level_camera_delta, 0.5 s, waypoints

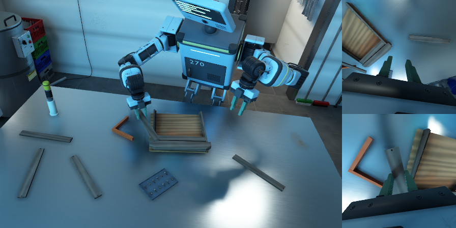R -93 849 1030, 14 99 1, 89 -13 43, 30. L 342 670 889, -11 99 -9, 63 0 -78, 36. Base. Camera 937, 5 63 78, 100 -7 0

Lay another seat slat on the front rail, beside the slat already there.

R589500465492421506484
